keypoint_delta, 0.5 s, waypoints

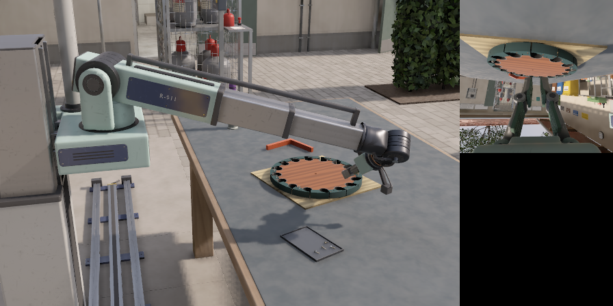R 363 625 1422, -34 63 69, -84 11 -52, 13. Base. Camera 728, 0 37 93, 100 1 0

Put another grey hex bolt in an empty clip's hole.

R377480359551582392561580379 B500500500
